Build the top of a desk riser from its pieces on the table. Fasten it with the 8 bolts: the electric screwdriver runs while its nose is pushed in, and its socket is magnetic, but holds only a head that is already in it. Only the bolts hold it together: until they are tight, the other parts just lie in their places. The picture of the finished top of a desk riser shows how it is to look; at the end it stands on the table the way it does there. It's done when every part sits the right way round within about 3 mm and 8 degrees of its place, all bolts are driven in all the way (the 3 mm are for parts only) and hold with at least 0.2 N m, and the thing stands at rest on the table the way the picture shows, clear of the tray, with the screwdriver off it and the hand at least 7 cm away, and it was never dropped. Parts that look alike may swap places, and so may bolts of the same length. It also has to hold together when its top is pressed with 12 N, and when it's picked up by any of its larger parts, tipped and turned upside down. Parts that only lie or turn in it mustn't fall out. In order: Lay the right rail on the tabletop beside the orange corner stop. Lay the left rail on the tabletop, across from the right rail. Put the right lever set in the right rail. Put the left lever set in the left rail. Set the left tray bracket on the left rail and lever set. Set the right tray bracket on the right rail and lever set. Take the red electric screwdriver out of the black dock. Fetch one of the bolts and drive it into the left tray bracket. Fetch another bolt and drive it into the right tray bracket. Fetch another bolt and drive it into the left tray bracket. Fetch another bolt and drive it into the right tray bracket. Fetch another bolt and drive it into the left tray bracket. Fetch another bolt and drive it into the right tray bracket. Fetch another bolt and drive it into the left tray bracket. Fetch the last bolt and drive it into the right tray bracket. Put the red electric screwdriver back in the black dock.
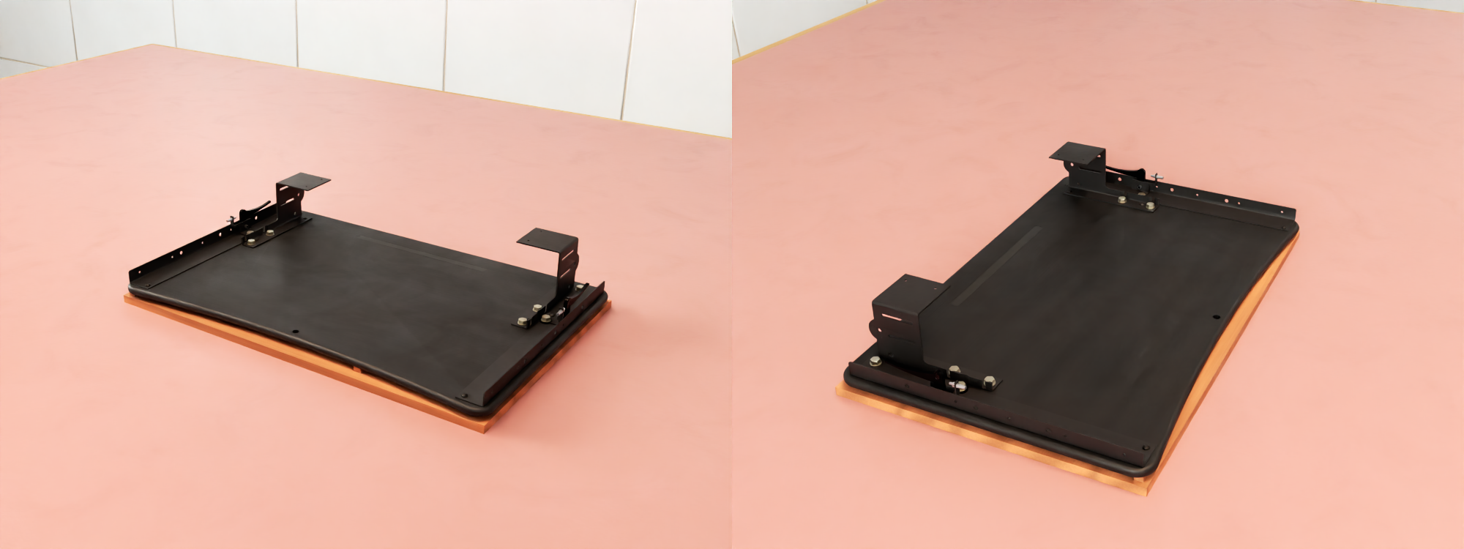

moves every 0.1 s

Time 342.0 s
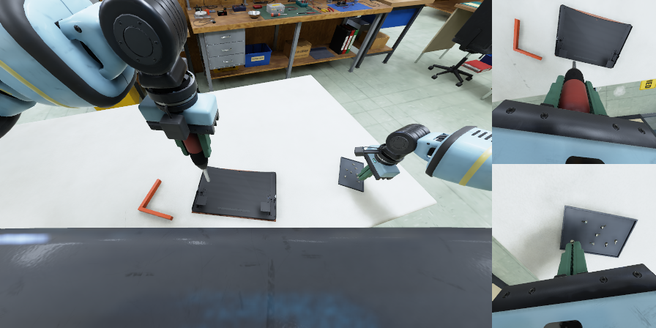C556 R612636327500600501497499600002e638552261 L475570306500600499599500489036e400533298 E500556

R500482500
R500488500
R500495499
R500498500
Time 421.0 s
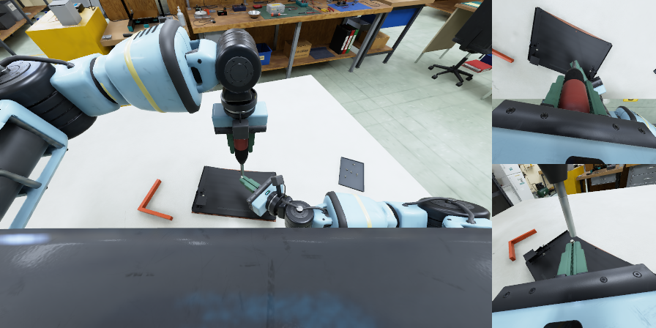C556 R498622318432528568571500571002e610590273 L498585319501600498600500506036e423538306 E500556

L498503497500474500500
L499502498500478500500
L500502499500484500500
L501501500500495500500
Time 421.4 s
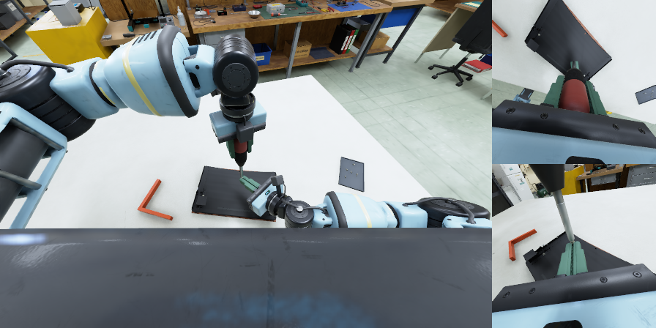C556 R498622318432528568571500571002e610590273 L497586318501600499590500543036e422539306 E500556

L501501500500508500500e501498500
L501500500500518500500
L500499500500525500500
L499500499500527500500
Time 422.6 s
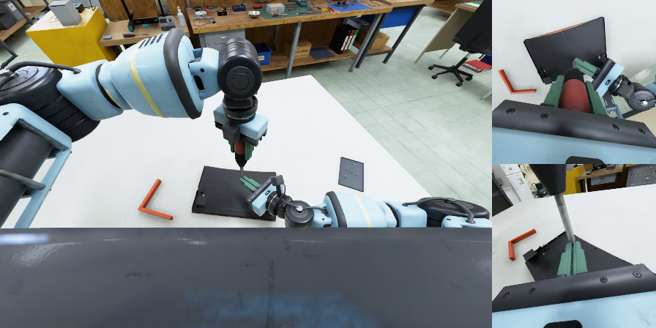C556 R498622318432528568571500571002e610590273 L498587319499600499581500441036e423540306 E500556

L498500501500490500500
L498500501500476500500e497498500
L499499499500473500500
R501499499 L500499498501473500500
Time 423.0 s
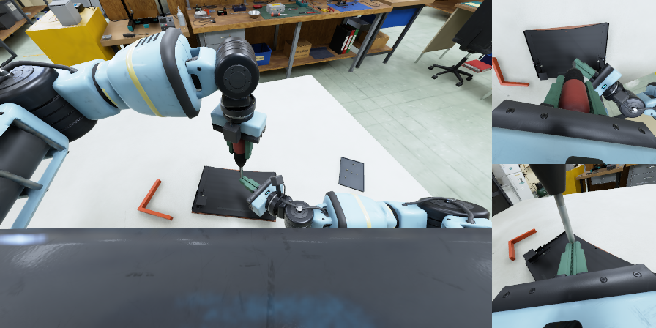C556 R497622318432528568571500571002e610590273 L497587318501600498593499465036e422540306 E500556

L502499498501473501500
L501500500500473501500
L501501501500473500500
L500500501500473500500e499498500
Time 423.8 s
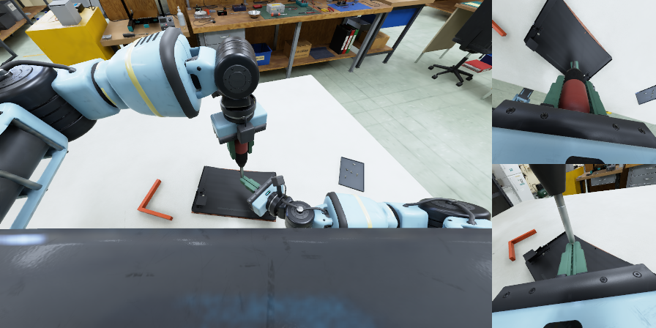C556 R498622318432527568571500571001e610590272 L498587318501600499589500546036e422539306 E500556

L499500500500491500500
L500500500
hold
hold
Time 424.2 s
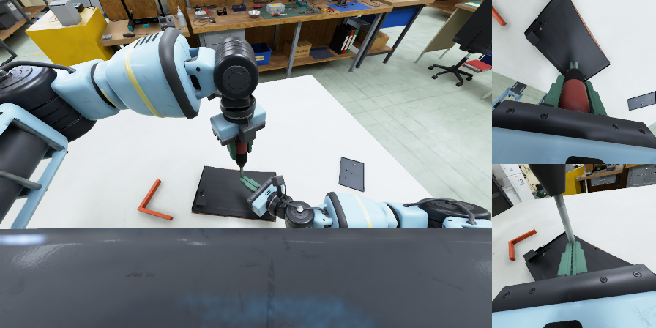C556 R498622318432527568571500571001e610590272 L498587318501600499585500553036e422540305 E500556

hold
hold
hold
hold
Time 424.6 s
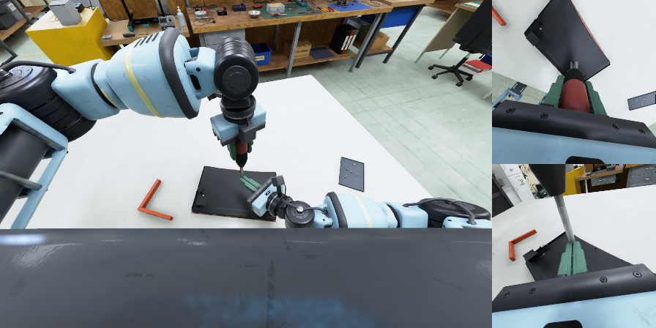C556 R498622318432527568571500571001e610590272 L498587318501600499585500552036e422540306 E500556

hold
hold
hold
hold
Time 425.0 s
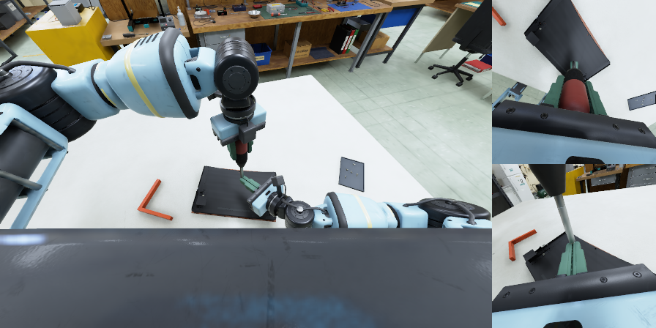C556 R498622318432527568571500571001e610590272 L498587318501600499585500552036e422540306 E500556

L500500500500502500500
L500500500500507500500
L500500499500513500500
L500500499500519500500e501497500
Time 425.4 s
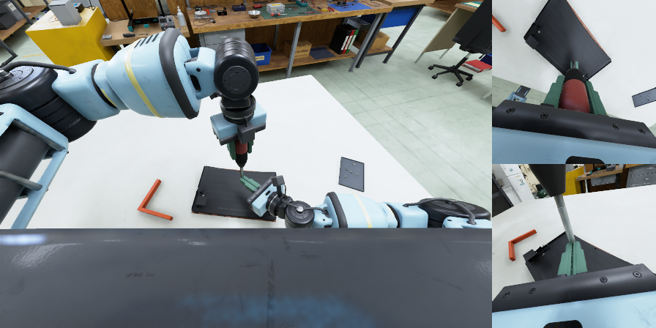C556 R498622318432527568571500571001e610590272 L498587318501600499590500543036e422540305 E500556

L501500500500524500500
L501500500500525500500
L500500500500524500500
L500500499500524500500
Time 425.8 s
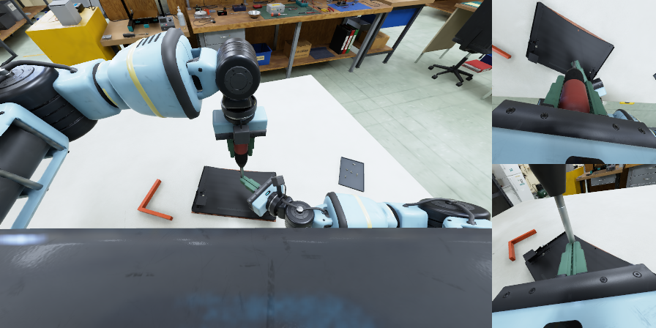C556 R498622318432527568571500571001e610590272 L498587318500600498600500507036e422539306 E500556

L500500499500521500500
L500499500500516500500
L500499500500509500500
hold
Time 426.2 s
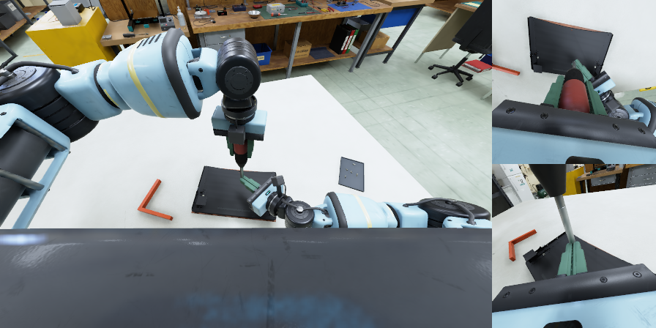C556 R498622318432527568571500571001e610590272 L498587318500600499599500483036e422540306 E500556

L500500500500501500500
hold
hold
hold
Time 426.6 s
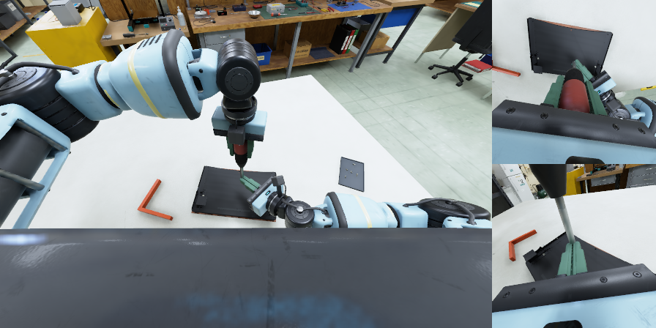C556 R498622318432527568571500571001e610590272 L498587318500600499598500482036e423540306 E500556

hold
hold
hold
hold
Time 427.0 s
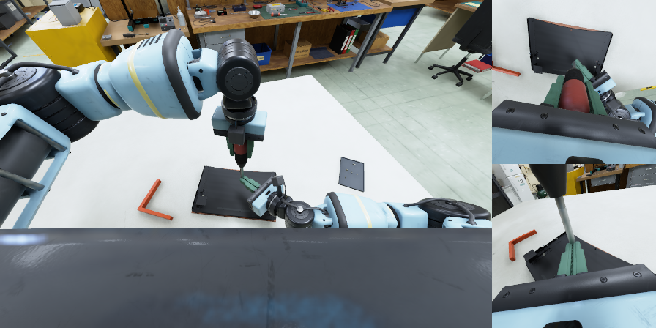C556 R498622318432527568571500571001e610590272 L498587318500600499598500482036e423540306 E500556

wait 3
L500499499500501500500
L500499499500506500500
L500499499500512500500
L500499500499519500500e500497500
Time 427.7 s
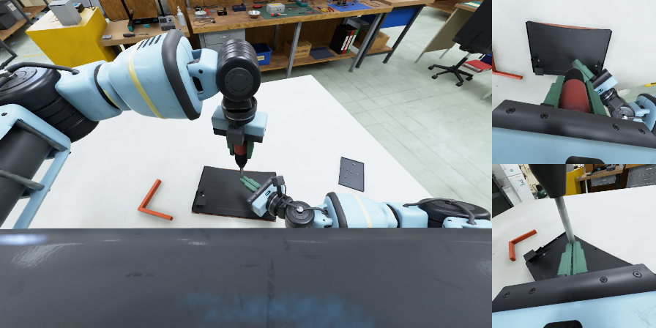C556 R498622318432527568571500571001e610590272 L498587318500600499596500473036e422540306 E500556

L500499500499524500500
L500499500500525500500
L500499499500525500500
L500499500500520500500
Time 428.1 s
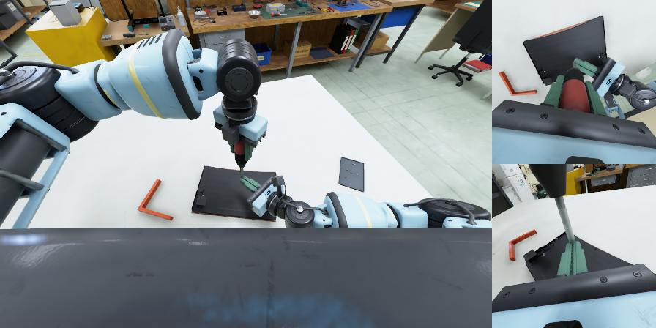C556 R498622318432527568571500571002e610590272 L498587318500600499580499439036e423540306 E500556

L500499500500513500500
L500499500499506500500
L500499500500502500500
hold
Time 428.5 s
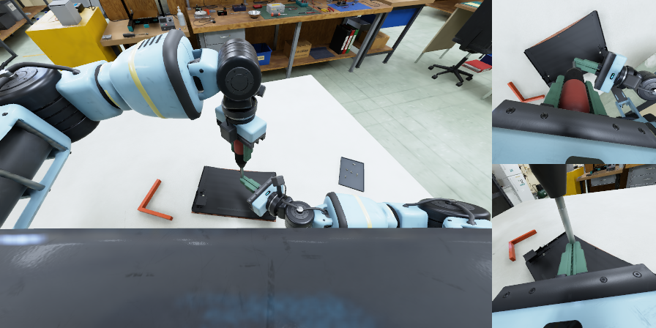C556 R498622318432527568571500571001e610590272 L498587318500600499571499430036e423540306 E500556

hold
hold
hold
hold
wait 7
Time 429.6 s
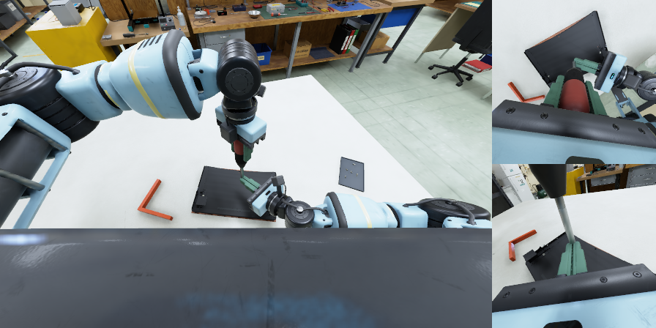C556 R498622318432527568571500571001e610590272 L498587318500600499571499430036e423540306 E500556

hold
hold
hold
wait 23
R500500500500500500514
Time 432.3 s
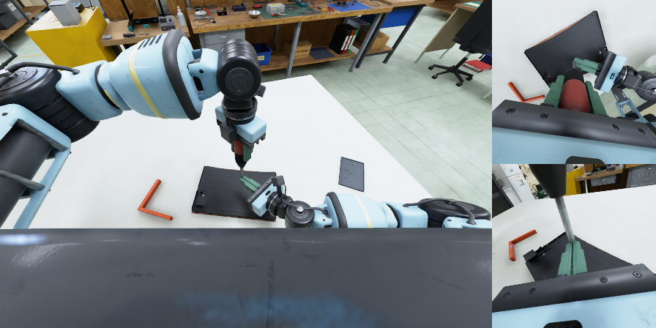C556 R498622318432527568571500571001e610590272 L498587318500600499571499430036e423540306 E500556

R500500500500500500507 L500498500
R500500500500500500508
hold
R500500499 L500498500
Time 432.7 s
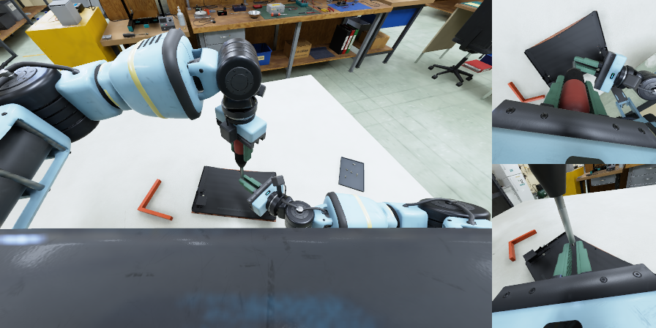C556 R498622318432527568571500571010e610590272 L498587318500600499571499430036e423540306 E500556

R501500498 L500497500
R503500497 L500496500
R507499496 L501495499
R512498495498501499500 L503494499500498500500
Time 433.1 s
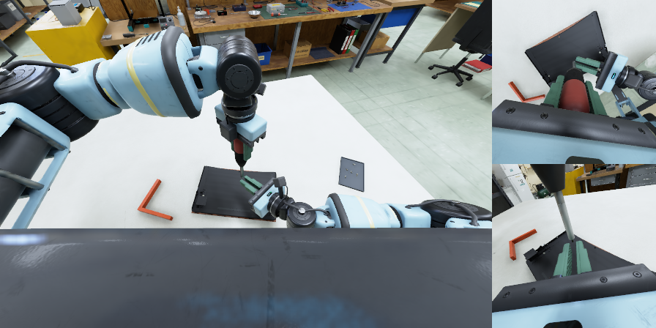C556 R499622317432527568571500571010e612589271 L498586318500600499571499430036e423539306 E500556

R520499497495503498500e514488498 L509497498500494500500
R528502499492506498500 L515501496500489500500
R538505503488509497500 L523507493500484500500e521500503
R546506508484511496500 L531511490500479500500
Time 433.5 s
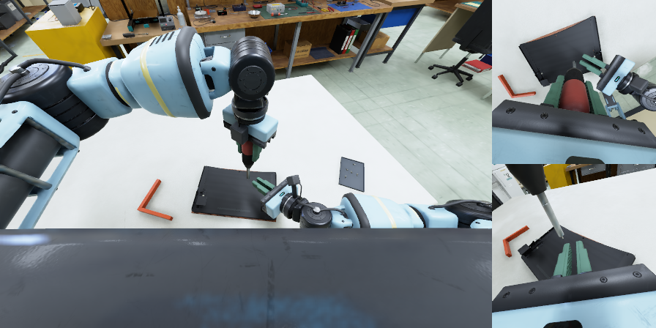C556 R509622316438535570576505565010e620583269 L503586317500600499580499440036e429539307 E500556

R549507511482512495500 L535515489500476500500
R550508512482513495500 L535517490500475500500
R550509512482513495500 L531519492500477500500
R551509511481513495500e517466495 L526522493500481499500
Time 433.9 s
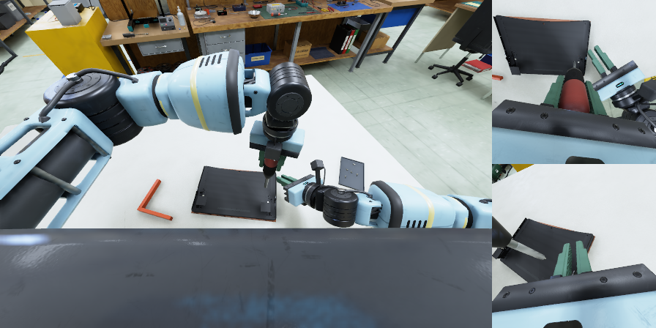C556 R531625321454558567587514547010e630570266 L518593312500600498596500472036e443543307 E500556

R552508510481513495500 L518524495500487499500
R552507510481513495500 L510524498500493500500
R551509508480513495500 L503522500500497500500
R552507509481513495500 L500518500
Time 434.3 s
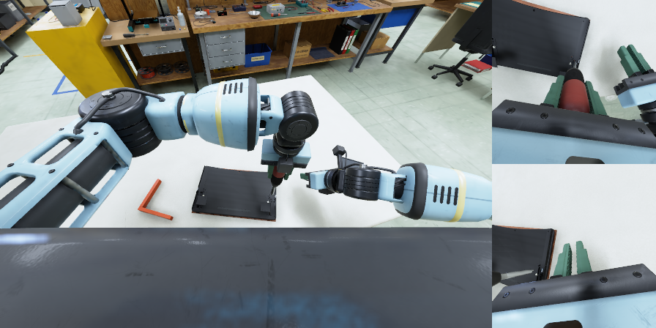C556 R557630326473581553596518521010e635558263 L525606311500600498599500489036e448550306 E500556

R551507507481513495500 L499512500
R550507506481513495500 L500506500
R550507506481513494500 L500502500
R550506506481513495500
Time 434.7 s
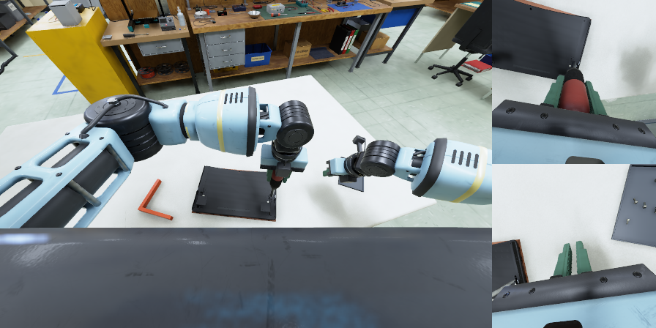C556 R580633329489594531599513497010e637552262 L525610311500600498599499489036e448552306 E500556

R547505507481512495500
R545506506482511495500
R537508505485510496500e493498513
R528511503489508497500
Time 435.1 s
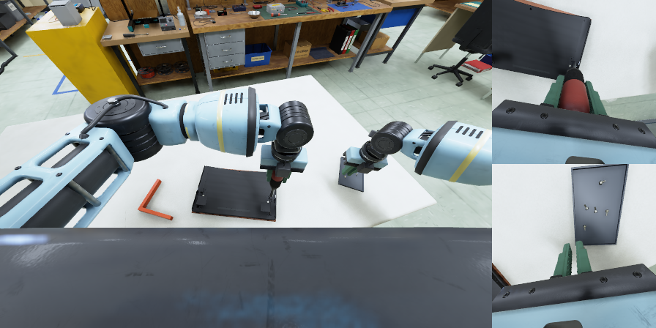C556 R599636332498600506597503478010e635550266 L525610311500600498599499489036e448552306 E500556

R517513502494505498500
R508514501497502499500
R503511500499501499500
R500508500
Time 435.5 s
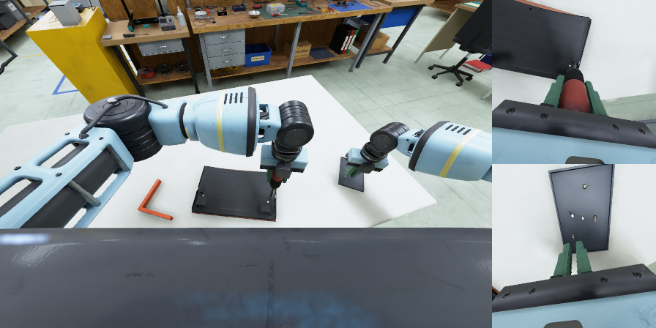C556 R604641332500600500596500473010e633552269 L525610311500600498599499489036e448552306 E500556

R500504500
hold
hold
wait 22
R500501500 L500499499
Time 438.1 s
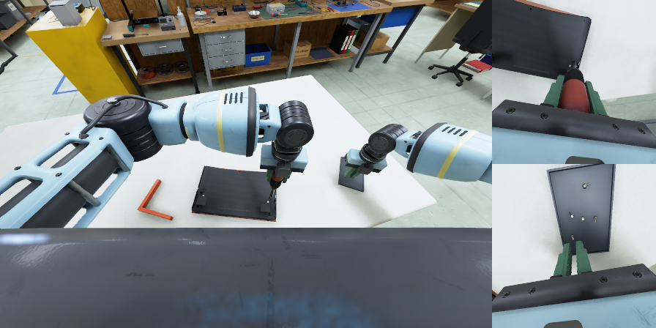C556 R604642332500600500596500473010e633553269 L525610311500600498599499489036e448552306 E500556

R499503500 L501500498
R499507500 L501501497
R500510500 L501502496
R500511499 L500502497
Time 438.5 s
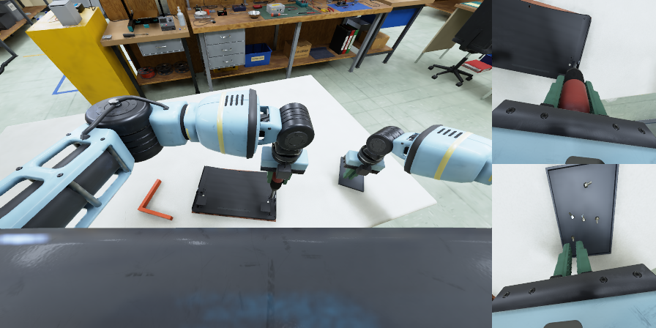C556 R604645332500600500596500473010e632554270 L525611310500600498599499489036e448553306 E500556

R500510500 L500501498
R500507500 L500501499
R500504500
R500502500 L500500499
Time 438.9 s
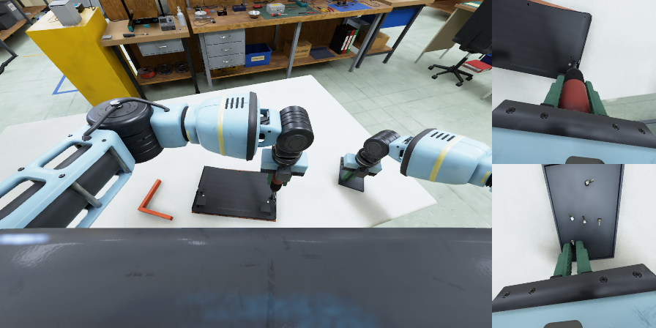C556 R604648332500600500596500473010e632556270 L525612309500600498599499489036e448553306 E500556

L500500499
L501500500
Le502496501
L501499501
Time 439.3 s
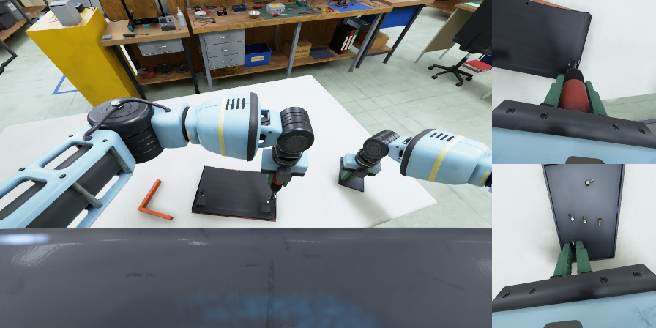C556 R604648332500600500596500473010e632556271 L525612309500600498599499489036e448553306 E500556

L500499501
L499500500
hold
L500501499
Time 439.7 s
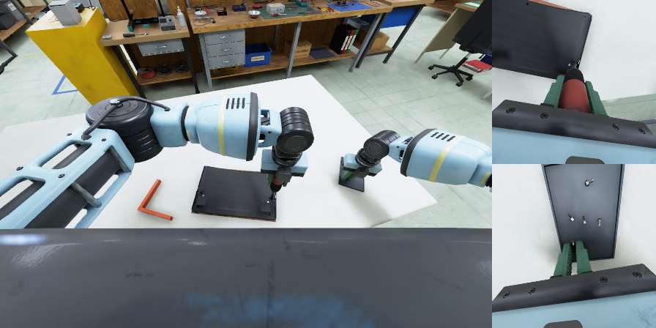C556 R604648332500600500596500473010e632556270 L525612309500600498599499489036e448553306 E500556

L501501499
L501501500
L500502500
hold
hold
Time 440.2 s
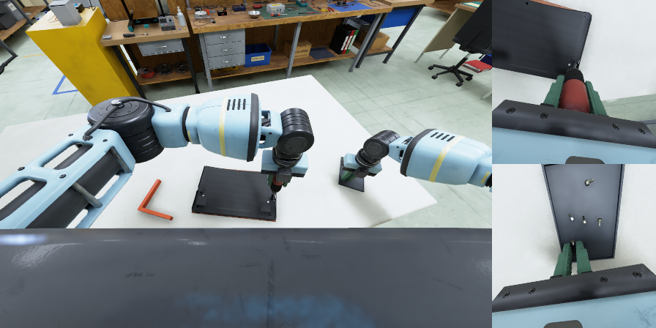C556 R604648332500600500596500473010e632556270 L525613309500600498599500489036e449553306 E500556

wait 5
R501501500 L500503500
R501503501500500500497
L500504500
R500502500500500500495 L500505500
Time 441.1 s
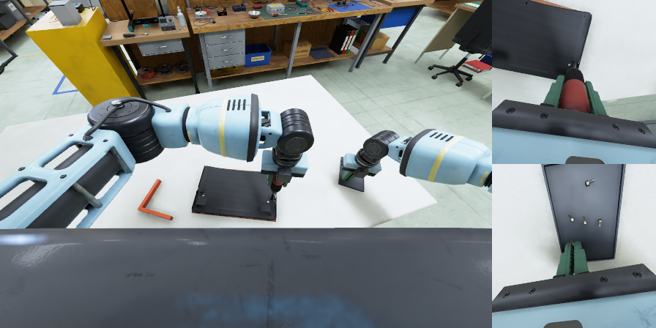C556 R604649333500600500596500473004e631556271 L525613309500600499599500489036e449553306 E500556

hold
L500504500
L500504500
hold
